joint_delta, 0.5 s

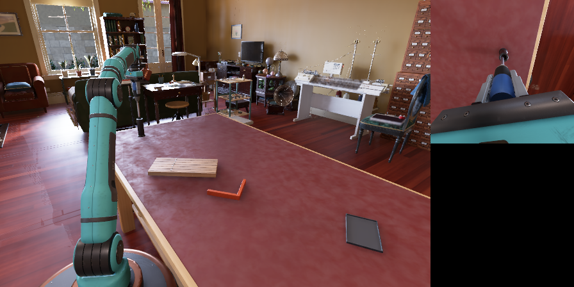R joints -27 28 53 0 99 45, 820 393 289, 0 1 -100, 30 95 0, 35. Base. Camera -397 -642 578, 85 36 -38, 39 -92 0

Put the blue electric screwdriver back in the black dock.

R498494571499433502490 B500500500
